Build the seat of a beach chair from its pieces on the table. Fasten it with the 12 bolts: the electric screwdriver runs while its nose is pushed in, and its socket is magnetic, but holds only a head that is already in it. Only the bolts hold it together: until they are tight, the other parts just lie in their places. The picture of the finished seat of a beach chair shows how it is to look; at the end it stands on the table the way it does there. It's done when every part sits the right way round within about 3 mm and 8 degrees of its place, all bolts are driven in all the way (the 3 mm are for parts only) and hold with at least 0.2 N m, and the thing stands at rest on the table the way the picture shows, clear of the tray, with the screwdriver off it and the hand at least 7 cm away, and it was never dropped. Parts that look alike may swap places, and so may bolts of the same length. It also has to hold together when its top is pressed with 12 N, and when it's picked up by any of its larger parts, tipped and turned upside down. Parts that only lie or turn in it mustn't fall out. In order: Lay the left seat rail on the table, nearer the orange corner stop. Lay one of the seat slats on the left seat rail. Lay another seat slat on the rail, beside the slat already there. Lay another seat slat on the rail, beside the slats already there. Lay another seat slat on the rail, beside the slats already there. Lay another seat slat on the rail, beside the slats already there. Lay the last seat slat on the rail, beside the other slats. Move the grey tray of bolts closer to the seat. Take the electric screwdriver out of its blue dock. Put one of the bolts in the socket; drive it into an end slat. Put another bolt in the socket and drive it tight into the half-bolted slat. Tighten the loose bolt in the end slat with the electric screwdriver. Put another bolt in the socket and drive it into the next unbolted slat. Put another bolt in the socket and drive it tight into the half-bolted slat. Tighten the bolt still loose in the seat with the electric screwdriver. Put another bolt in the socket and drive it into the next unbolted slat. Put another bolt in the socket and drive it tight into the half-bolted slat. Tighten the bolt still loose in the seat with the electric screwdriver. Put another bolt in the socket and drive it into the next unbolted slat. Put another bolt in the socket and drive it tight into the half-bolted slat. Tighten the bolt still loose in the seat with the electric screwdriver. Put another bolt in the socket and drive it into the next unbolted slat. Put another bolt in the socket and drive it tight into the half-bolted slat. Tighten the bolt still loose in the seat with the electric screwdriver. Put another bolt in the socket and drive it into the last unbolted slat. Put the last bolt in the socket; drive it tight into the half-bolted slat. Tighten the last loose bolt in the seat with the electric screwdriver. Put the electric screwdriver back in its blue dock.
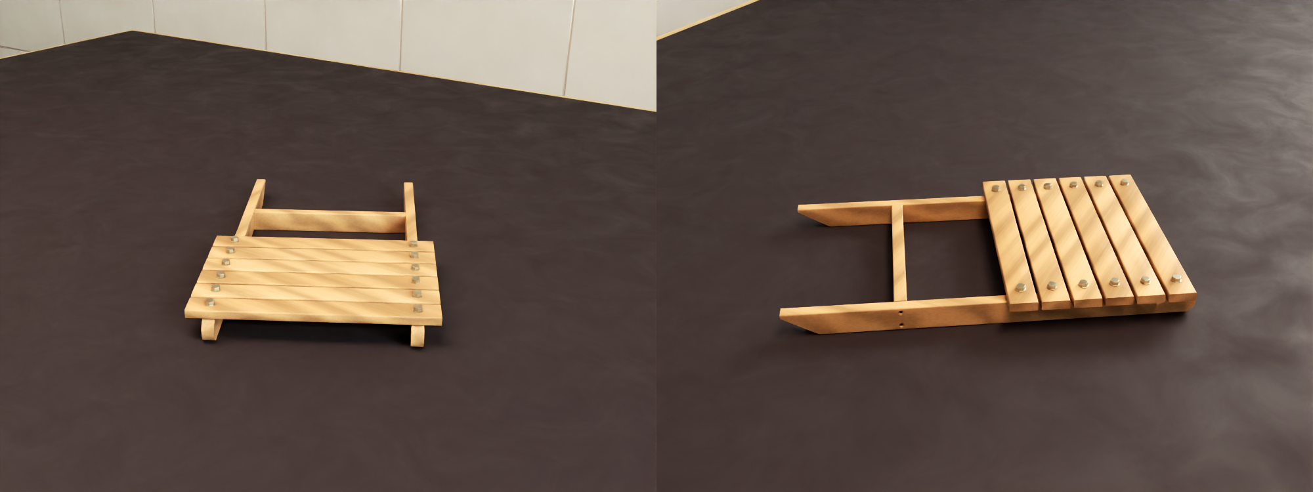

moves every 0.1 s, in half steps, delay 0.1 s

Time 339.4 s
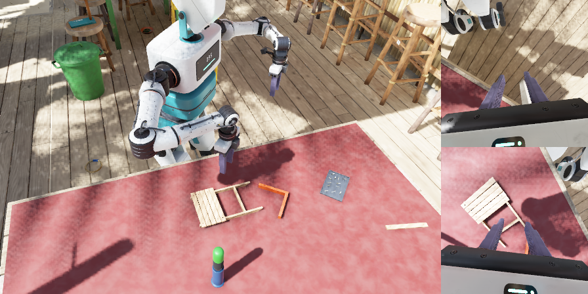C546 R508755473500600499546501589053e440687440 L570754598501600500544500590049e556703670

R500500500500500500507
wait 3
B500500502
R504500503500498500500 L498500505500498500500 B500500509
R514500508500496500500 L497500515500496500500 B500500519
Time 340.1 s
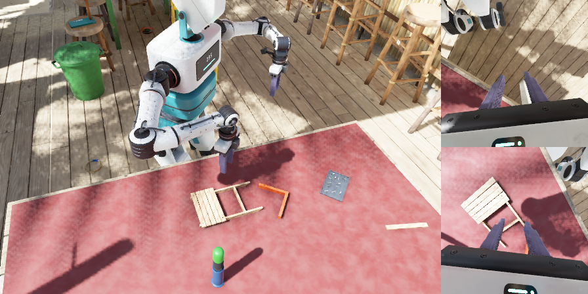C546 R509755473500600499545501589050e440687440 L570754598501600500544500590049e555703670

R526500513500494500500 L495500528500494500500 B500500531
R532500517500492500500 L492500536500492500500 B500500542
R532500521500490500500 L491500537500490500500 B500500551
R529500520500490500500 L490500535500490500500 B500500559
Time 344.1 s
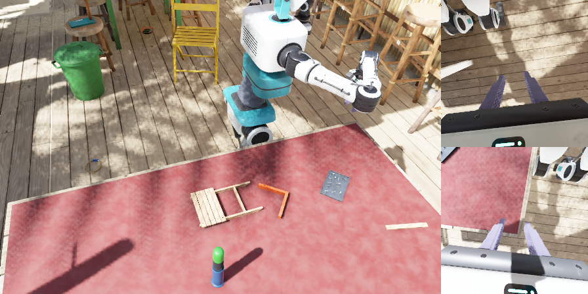C546 R661755571500600499470501595050e636687499 L617754703500600500468500595049e556703744

hold
hold
hold
hold
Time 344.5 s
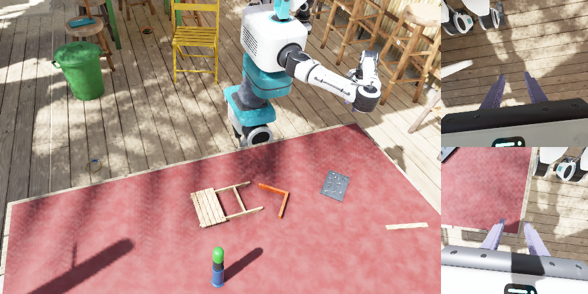C546 R660755571500600499470501595050e635687499 L617754703501600500468500595049e556703744

hold
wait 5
R501500497
R502502487497504499500
R506506469496512500500
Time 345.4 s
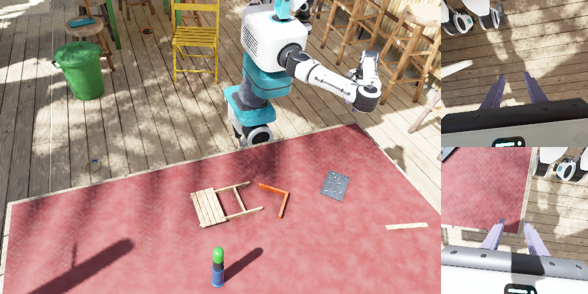C546 R661755570500600499470501595050e635687499 L617754703501600500468500595049e556703744

R510510447493520499500
R514514426490528499500
R515516412487532498500
R519516405486534496500
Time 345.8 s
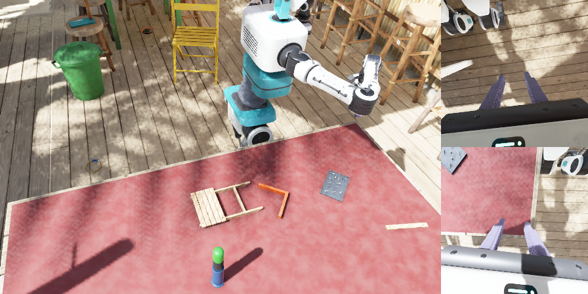C546 R663757559500600494484506599050e630687494 L617754703501600500468500595049e556703744

R519516405485534494500
R517516406485534494505
R520516407487534493500
R521516406486534492500
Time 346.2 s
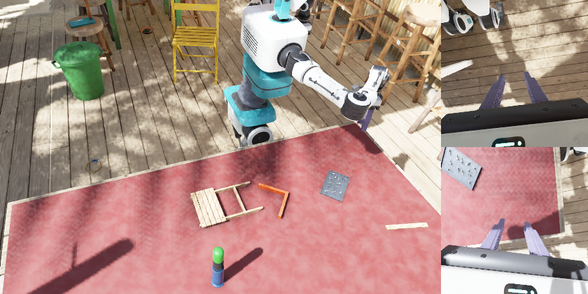C546 R668761538501599484511516598050e622688488 L617754703501600500468500595049e556703744

R519516405486534492497
R517514406485534490500
R517514406485532490500
R518516408487532489500
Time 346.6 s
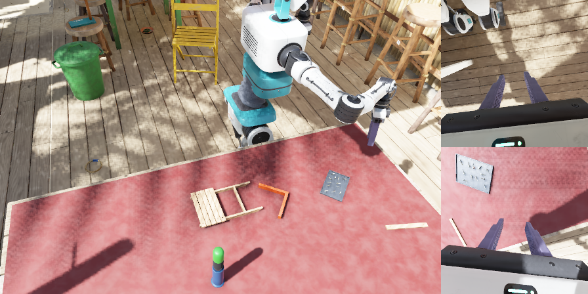C546 R672764517502596474537524590055e615688484 L617754703501600500468500595049e556703744

R518516408486532487500
R519514405486532487503
R519512405488532486500
R520512407487532484500
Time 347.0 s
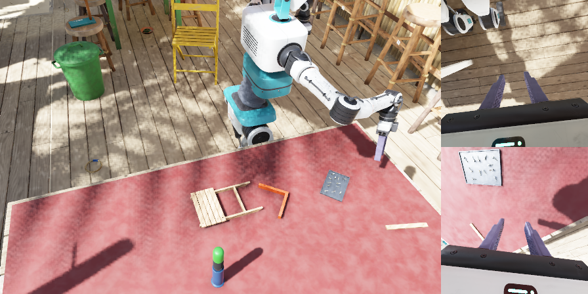C546 R677768496502593464560528575052e611688483 L617754703501600500468500595049e556703744

R520514407486532483500
R520516407486530483496
R517516406486530483500
R520514407488530482500
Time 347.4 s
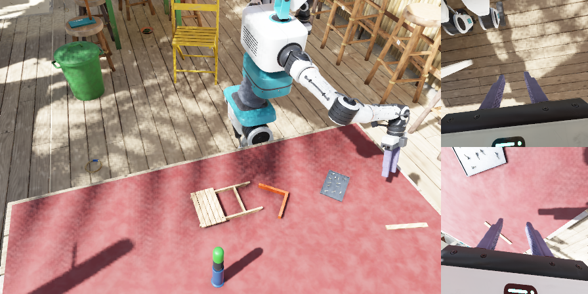C546 R681771475503589454580525555058e610688482 L617754703501600500468500595049e556703744

R520514407488528482506
R519516405487528480500
R519516405487528480500
R519514410488528479500e525506512
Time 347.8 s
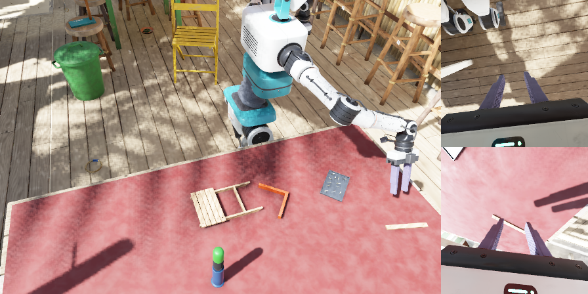C546 R686774454504584446593517533054e613690483 L617754703501600500468500595049e556703744

R519512414488526479500
R518512421488522479505
R514512442491516484500
R509506463494510489500
